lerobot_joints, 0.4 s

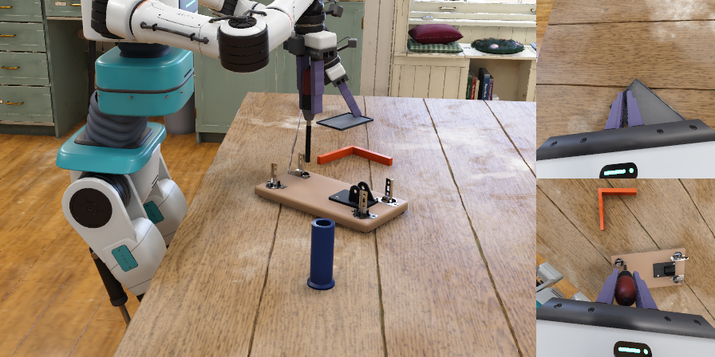R joints 82 32 -73 108 -95 101 34, 431 -104 191, 5 4 -100, 64 -77 0, 32. L joints 44 69 -62 92 -125 51 -140, 547 462 19, 48 9 -87, 18 -98 0, 8. Torso joints 344. Base. Camera 485 -1640 619, -9 93 -36, 100 10 1
{"right_j1.pos": 82.3, "right_j2.pos": 31.9, "right_j3.pos": -73.1, "right_j4.pos": 107.8, "right_j5.pos": -94.7, "right_j6.pos": 101.2, "right_j7.pos": 34.1, "right_grip.pos": 25, "left_j1.pos": 44.2, "left_j2.pos": 69.1, "left_j3.pos": -61.5, "left_j4.pos": 92.2, "left_j5.pos": -125.1, "left_j6.pos": 51.5, "left_j7.pos": -139.9, "left_grip.pos": 6, "t1.pos": 343.6, "forward.pos": 0.0, "left.pos": 0.0, "turn_left.pos": 0.0}

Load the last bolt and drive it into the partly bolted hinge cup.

{"right_j1.pos": 82.3, "right_j2.pos": 31.9, "right_j3.pos": -73.0, "right_j4.pos": 107.8, "right_j5.pos": -94.6, "right_j6.pos": 101.3, "right_j7.pos": 34.1, "right_grip.pos": 0, "left_j1.pos": 44.9, "left_j2.pos": 69.0, "left_j3.pos": -61.6, "left_j4.pos": 92.0, "left_j5.pos": -123.8, "left_j6.pos": 53.3, "left_j7.pos": -141.0, "left_grip.pos": 5, "t1.pos": 343.7, "forward.pos": -0.2, "left.pos": 0.0, "turn_left.pos": 0.0}
